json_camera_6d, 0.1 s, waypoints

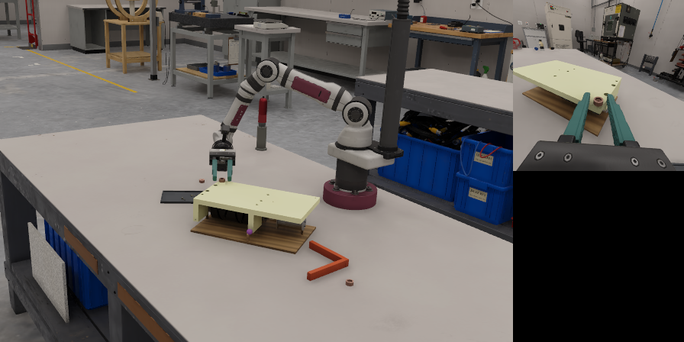R -102 17 1780, 4 51 -86, -100 -2 -6, 32. Camera 699, 4 -95 -32
{"arm": {"position": [-0.102, 0.017, 1.780], "rotation": [0.052, -0.859, -0.509, -0.998, -0.023, -0.063], "gripper": 0.032}}

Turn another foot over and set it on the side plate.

{"arm": {"position": [-0.101, 0.001, 1.780], "rotation": [0.053, -0.858, -0.510, -0.998, -0.025, -0.061], "gripper": 0.037}}
